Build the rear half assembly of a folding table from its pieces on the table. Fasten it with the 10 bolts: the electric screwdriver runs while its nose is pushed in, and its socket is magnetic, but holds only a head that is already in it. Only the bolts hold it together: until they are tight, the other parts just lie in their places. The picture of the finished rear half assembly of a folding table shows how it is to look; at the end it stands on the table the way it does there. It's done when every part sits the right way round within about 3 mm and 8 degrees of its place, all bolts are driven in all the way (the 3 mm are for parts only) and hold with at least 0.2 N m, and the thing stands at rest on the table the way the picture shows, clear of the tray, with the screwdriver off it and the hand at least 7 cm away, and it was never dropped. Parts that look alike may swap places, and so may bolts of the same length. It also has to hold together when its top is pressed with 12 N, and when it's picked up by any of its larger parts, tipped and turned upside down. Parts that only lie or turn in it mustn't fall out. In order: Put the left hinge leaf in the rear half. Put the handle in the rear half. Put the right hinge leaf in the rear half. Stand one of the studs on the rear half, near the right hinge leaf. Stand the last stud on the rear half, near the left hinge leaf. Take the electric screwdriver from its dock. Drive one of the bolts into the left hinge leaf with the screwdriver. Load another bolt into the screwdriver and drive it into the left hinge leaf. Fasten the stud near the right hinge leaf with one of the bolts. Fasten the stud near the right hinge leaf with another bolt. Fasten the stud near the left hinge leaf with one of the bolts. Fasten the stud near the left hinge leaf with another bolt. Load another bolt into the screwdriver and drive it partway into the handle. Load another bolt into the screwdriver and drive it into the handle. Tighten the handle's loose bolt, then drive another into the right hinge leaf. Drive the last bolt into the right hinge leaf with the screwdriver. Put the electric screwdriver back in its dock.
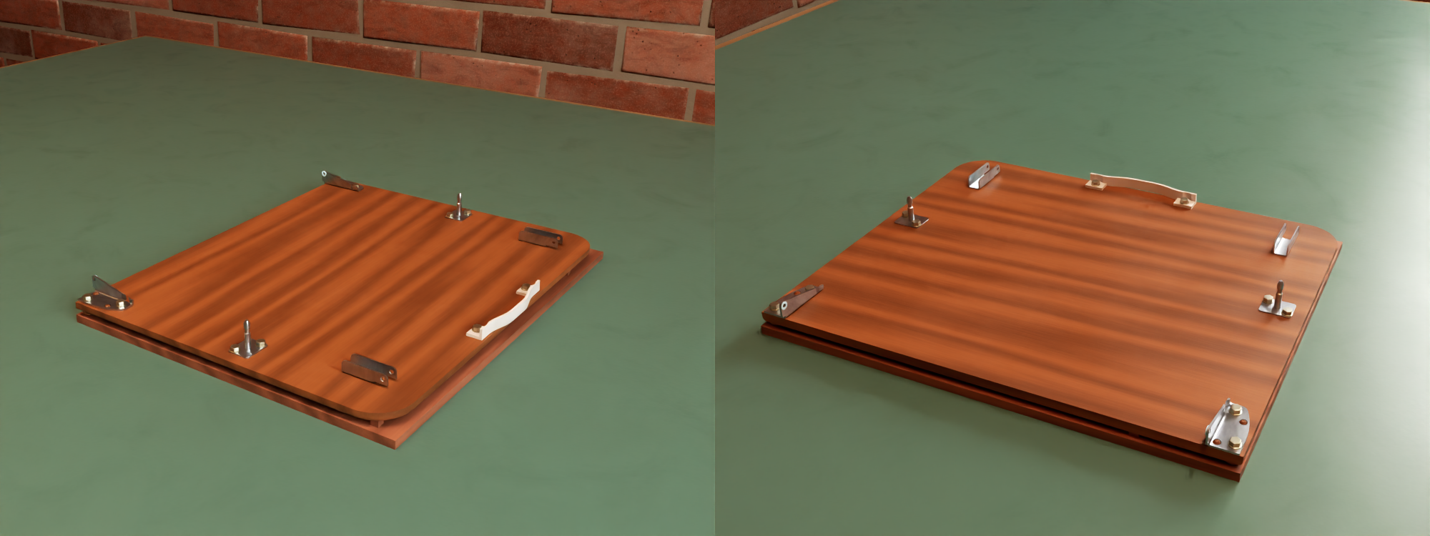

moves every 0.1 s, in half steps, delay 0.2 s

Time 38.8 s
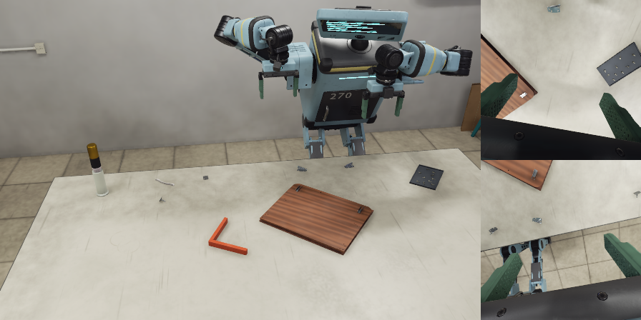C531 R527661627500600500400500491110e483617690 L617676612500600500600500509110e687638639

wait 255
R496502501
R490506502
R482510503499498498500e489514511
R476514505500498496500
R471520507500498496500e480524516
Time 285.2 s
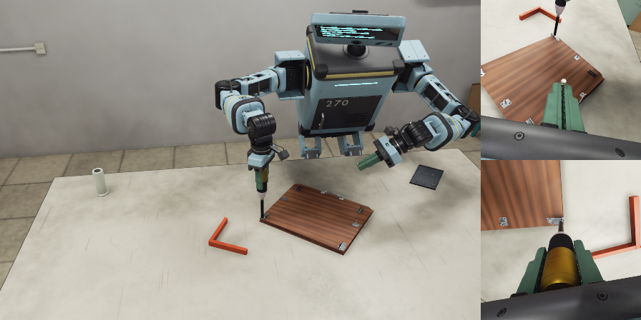C531 R509708555501600500456500410035e481658627 L590702570415553494493500600002e695688621

R502512499
hold
hold
R499510498
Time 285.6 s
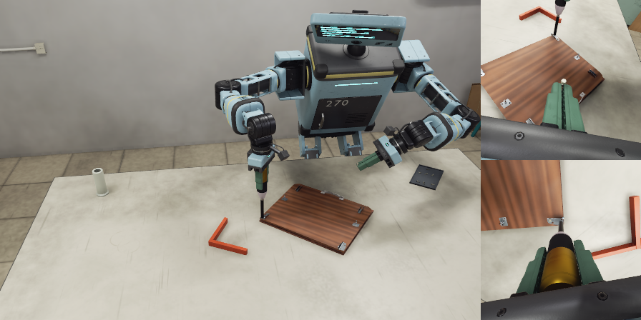C531 R509708555501600499456500410035e481658627 L590702570415553494493500600002e695688621

hold
hold
hold
hold
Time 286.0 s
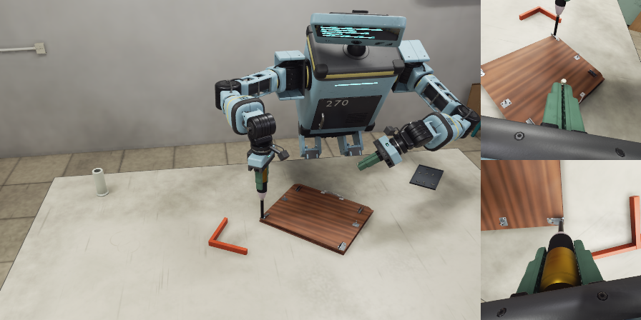C531 R509708555501600500456500410035e481658627 L590702570415553494493500600002e695688621

hold
hold
hold
hold
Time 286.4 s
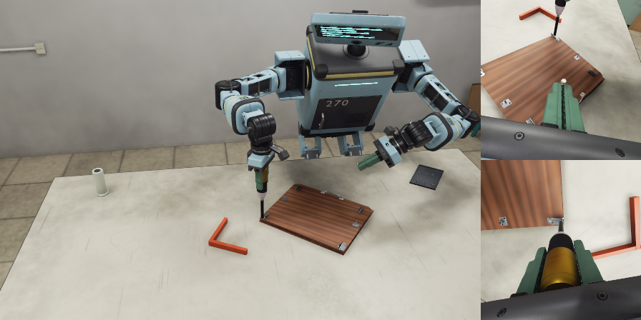C531 R509708555501600500457500410035e481658627 L590702570415553494493500600002e695688621

hold
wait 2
R500502500499496498500
R500496500499492498500
R500496500500488500500
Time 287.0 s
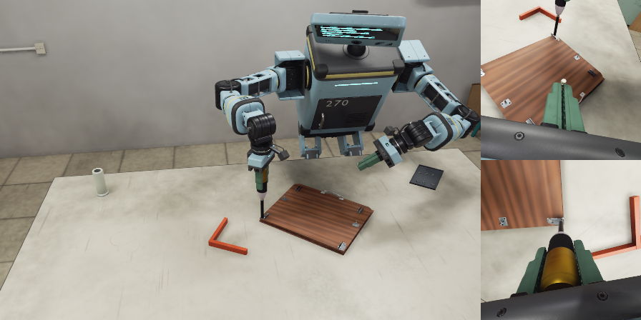C531 R509708555501600500458500409035e481658627 L590702570415553494493500600002e695688621

R500496500500488500500
R500494500500500500500
R500494500497508499500
R500492500498500501500
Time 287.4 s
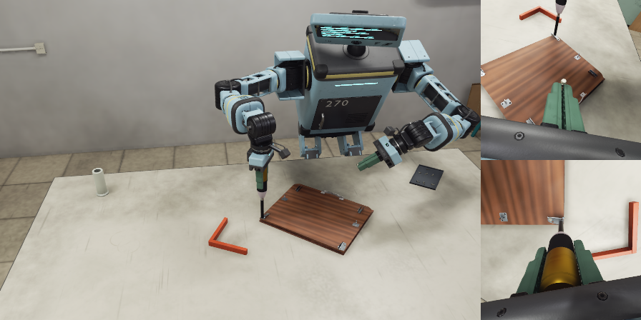C531 R509708555501600500462500407035e481658627 L590703569415553494493500600002e695688621

R500492500500492500500
R500492500500500500500
R503496501500510500500
R502494499500506500500
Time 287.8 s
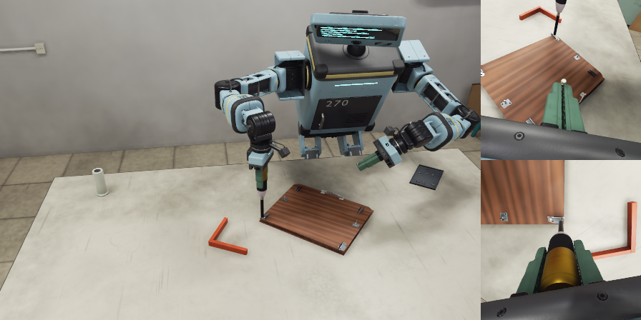C531 R509707555501600499461500408035e481658628 L590702569415553494493500600002e695688621

R500492500500498500500
R500494500500496500500
hold
hold
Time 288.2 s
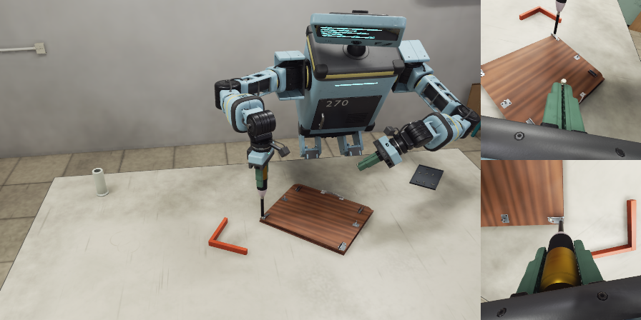C531 R509706555501600499461500408035e481657627 L590703569415553494493500600002e695688621

hold
L500500500
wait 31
R500496500
R500482500
R503462501
R515440501500506500500e509472495
